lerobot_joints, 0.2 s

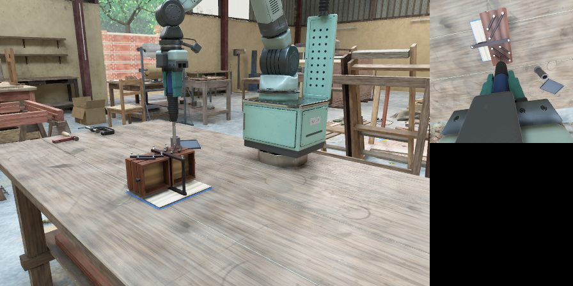R joints -8 25 -23 107 12 50 -22, 443 -110 293, 0 0 -100, 2 -100 0, 31. Camera 1030 668 389, -68 -69 -26, -71 70 -1
{"j1.pos": -8.0, "j2.pos": 25.1, "j3.pos": -23.1, "j4.pos": 107.3, "j5.pos": 12.3, "j6.pos": 50.0, "j7.pos": -22.4, "grip.pos": 33}

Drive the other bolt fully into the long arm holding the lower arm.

{"j1.pos": -9.6, "j2.pos": 26.3, "j3.pos": -22.5, "j4.pos": 105.2, "j5.pos": 12.5, "j6.pos": 50.8, "j7.pos": -20.0, "grip.pos": 0}
